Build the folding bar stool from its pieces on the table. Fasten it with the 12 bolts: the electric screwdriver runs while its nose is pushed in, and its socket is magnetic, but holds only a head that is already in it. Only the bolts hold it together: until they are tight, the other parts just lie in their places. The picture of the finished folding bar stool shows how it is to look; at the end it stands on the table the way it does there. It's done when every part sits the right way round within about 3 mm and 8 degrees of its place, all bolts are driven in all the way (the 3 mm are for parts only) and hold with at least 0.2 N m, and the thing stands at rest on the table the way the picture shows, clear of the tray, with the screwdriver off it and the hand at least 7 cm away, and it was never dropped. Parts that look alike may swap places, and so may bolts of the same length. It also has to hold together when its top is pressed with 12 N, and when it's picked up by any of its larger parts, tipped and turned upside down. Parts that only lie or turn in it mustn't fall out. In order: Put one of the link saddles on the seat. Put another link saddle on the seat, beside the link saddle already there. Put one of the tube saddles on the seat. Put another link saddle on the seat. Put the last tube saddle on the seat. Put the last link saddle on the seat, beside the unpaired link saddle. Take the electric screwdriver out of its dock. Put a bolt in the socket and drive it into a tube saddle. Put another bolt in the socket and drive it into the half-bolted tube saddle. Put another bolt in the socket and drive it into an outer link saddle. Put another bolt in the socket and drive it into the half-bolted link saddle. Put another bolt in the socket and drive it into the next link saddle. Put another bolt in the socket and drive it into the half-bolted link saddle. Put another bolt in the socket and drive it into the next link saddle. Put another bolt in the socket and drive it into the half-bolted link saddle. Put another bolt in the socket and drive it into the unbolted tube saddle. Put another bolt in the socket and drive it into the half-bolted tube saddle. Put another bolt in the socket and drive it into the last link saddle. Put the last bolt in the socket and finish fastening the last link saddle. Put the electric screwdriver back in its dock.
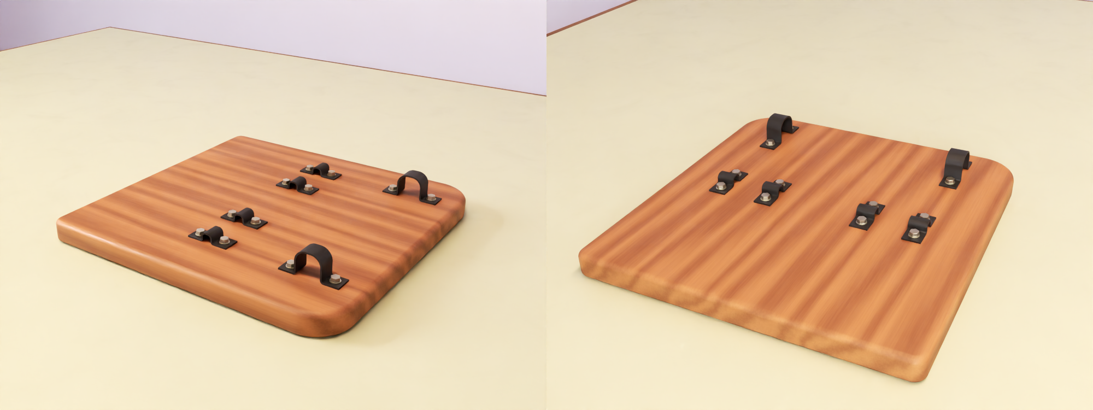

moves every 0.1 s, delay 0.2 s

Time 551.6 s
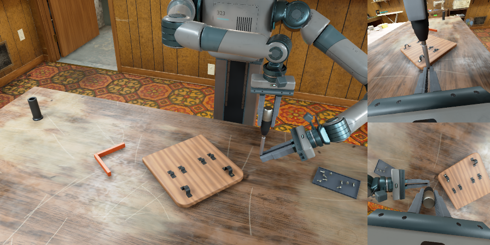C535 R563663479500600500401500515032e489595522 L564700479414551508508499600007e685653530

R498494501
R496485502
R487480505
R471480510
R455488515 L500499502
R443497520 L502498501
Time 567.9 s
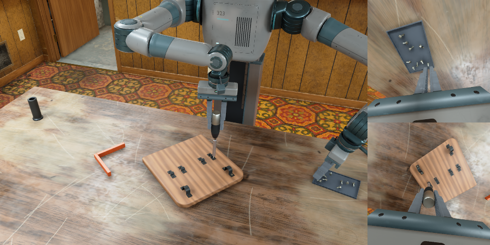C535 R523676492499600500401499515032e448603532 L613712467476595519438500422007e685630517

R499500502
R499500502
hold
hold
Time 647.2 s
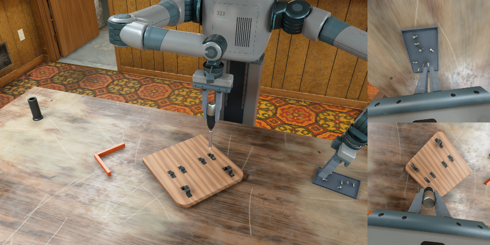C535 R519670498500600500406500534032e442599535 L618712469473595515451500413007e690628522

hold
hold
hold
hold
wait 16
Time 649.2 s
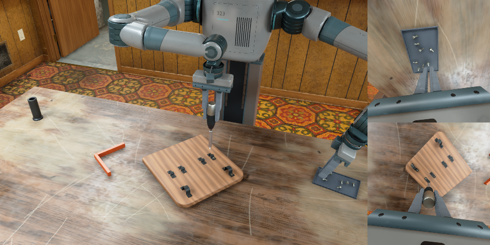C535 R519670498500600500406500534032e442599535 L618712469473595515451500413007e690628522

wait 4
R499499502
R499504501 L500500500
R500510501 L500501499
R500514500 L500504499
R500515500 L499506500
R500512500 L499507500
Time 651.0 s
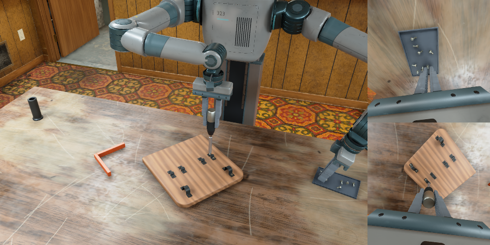C535 R519676498500600500406500534032e443603535 L618716468473595515451501413007e689629521

hold
hold
hold
hold
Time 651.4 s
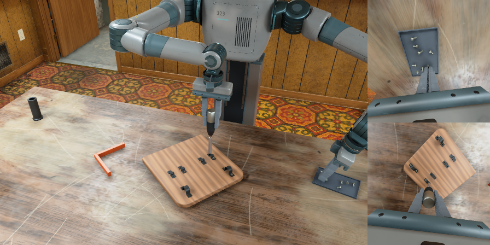C535 R519677498500600500406500534032e443604535 L618716468473595515451501413002e689629521

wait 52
R499499501
R499500501
R499501501
R499501501
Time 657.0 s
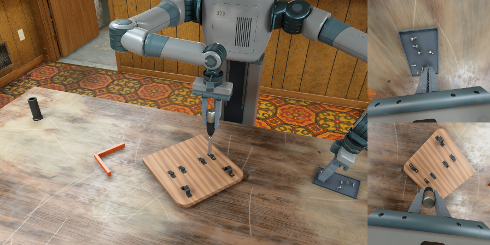C535 R519677498500600500406500534032e443604535 L618716468473595516451501413003e689629521

hold
R499500501
hold
R499500502
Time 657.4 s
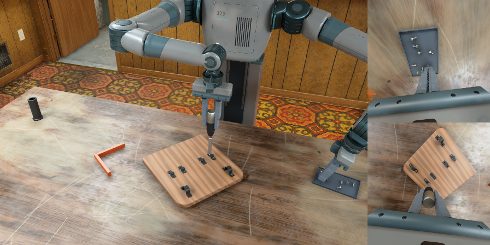C535 R519678498500600501406500534032e443604535 L618716468473595516451501413003e689629521

hold
R499500502
R499500501
hold
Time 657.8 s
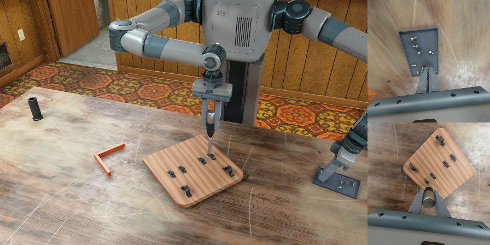C535 R519678498500600500406500534032e442604535 L618716468473595516451501413003e689629521

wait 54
L500498501
R500501501 L500495501
R500503501 L500492501
R500504502 L500487501
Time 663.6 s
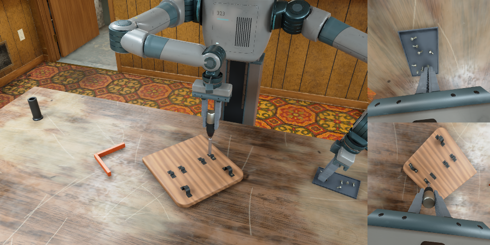C535 R519678498500600501406500534032e442605535 L618716468473595516451501413003e689629521

R500505502 L499484501500499500500
R500505502 L499480500499495498500
R499505501 L497477499498489496500
L492476499497479492500
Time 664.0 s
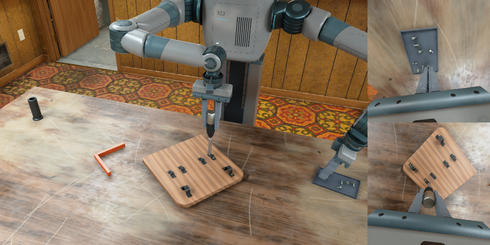C535 R519679498500600500406500534032e443605535 L618713468473595515452500412003e689628521

R499505501 L487477500497470489500
L480480501497464486500e492495489
R499505501 L476483501497460485500
R499505501 L473488502499459484500
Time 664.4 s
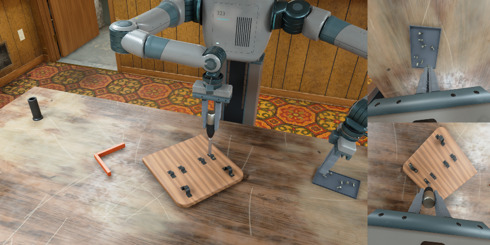C535 R519679498500600501406500534032e443605535 L617707468478597509467501406003e690626522

L472491502500458484500
R500505501 L472494503502457484500
R500506501 L472494503504457484500
L472495503506457484500
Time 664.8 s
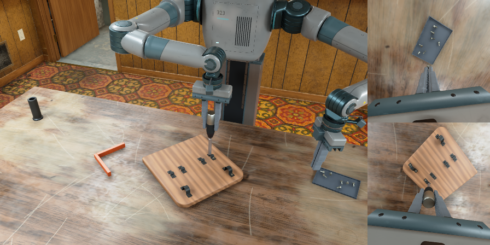C535 R519679498500600501406500534032e443605535 L608703468494600500514501401003e685626516

L472496503508457485500
L473497505509457486500e451510467
L474496505510457487500
L474496506511457488500
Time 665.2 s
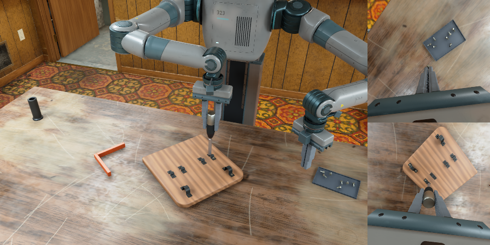C535 R519680498500600501406499534032e443605535 L600702469509599507555501417003e671631505

L474496507513457490500e462501478
L474496508514457492500e467498482
L475496508515458493500
L474496509515458495500
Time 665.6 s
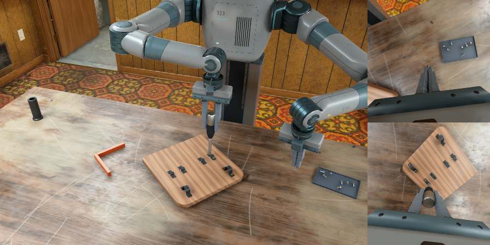C535 R519680498500600501406499534032e443606535 L593701470514596524586500449003e658633497

L474497509515457497500
L473497510516457499500
L473497509516457501500
L474497509516457503500e508511507
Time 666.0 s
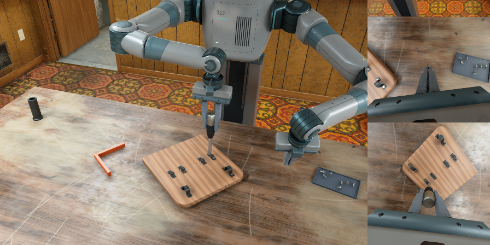C535 R519680498500600501406500534032e443606535 L585700473504590543600499492003e651634494

L475498509515457505500
L476497509515457507500
L478497509514457508500e531519524
L478497507513457510500
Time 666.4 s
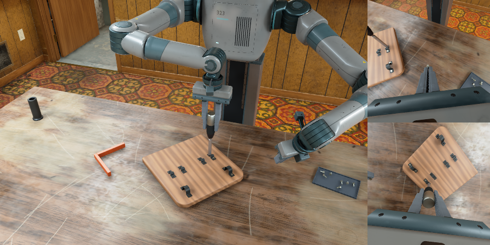C535 R519680498500600501406500533032e443606535 L577700476480582554593499536003e653637496

L480498506512457511500
L481499505511457513500
L483499505510457514500
L484499504508457515500
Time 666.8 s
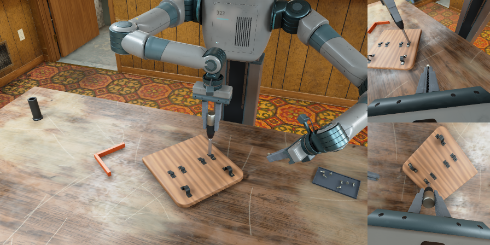C535 R519680498500600501406499534032e443606535 L571700478450571549569499572003e663642504

L486499504506458515500
L488499503504463514500
L490498503502470512500
L493498502501480509500
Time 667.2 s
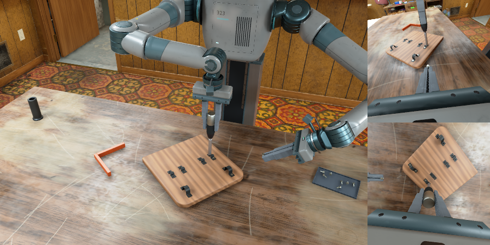C535 R519680498500600501406499534032e443606535 L566700479423559526531499595003e678645516

L495499501500488505500
L497499501
hold
hold
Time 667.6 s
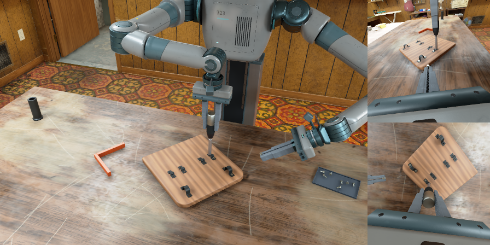C535 R519680498500600500406500534032e443606535 L564700479415551508509499600003e686645525

hold
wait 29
R499501501
R499498501
R499493501
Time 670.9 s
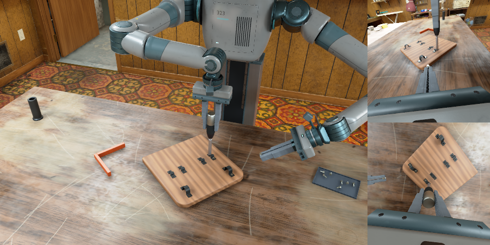C535 R519680498500600501406500534032e443606535 L564700479414551507508499600003e686645526

R499486501
R499479501
R500470501
R500468502
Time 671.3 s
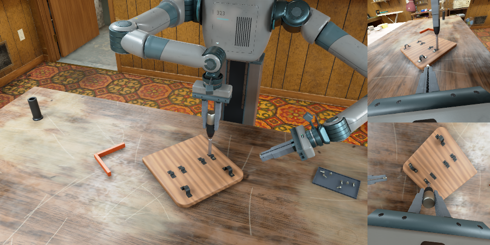C535 R519679498500600501406500534032e443605535 L564700479414551507508499600003e686645526

R500472502
R499480502
R499487502
hold
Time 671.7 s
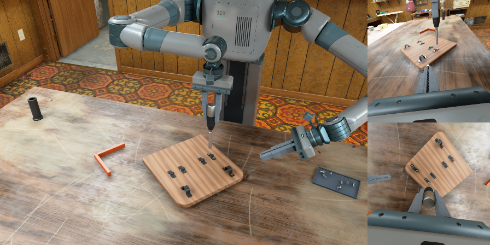C535 R519670498500600500406500534032e442600535 L564700479414551507508500600003e687645526

hold
hold
hold
hold
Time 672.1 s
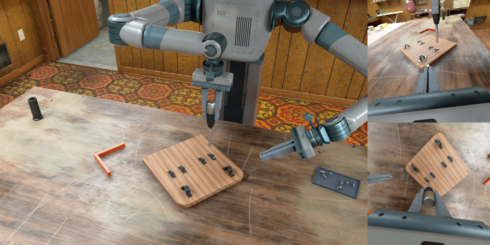C535 R519668498500600500406500534032e442598535 L564700479414551507508499600003e686645526

R499499501
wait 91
R505496499500499500500
R513492496500497500500
R526487490500493500500
R539481485500489500500
R549477481499485500500
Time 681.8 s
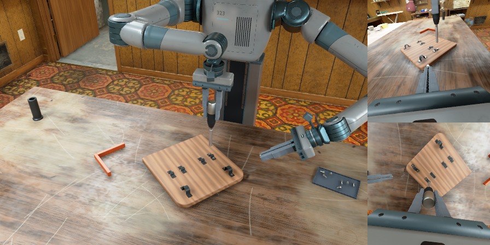C535 R520668497500600501406500533032e443598535 L564700479414551507508499600003e686645526

R556474479499483500500
R559474479499482500500
R560475478499482500500
R558479479499482500500
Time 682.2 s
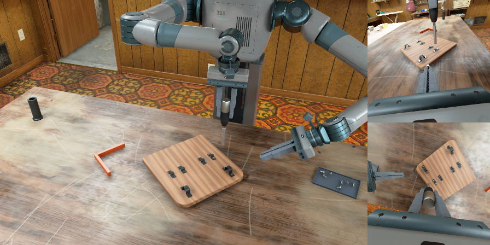C535 R533662492499600501402499520032e456595529 L564700479414551507508499600003e687645526

R555484479499482500500
R548492482499483499500
R540500485499485499500
R529506489499489499500
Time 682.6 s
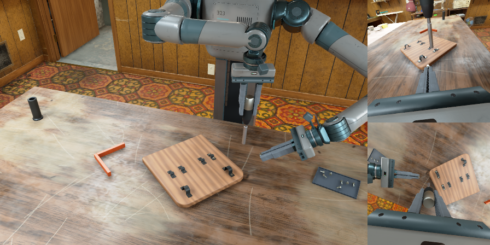C535 R548656485499600501400499504032e475592524 L564700479414551507508499600003e686645526

R520509493
R511508496
hold
hold
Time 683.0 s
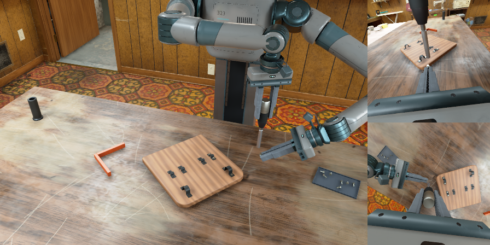C535 R561657480500600500401500488032e487593522 L564700479414551507508499600003e686645526

hold
R500498502
hold
hold
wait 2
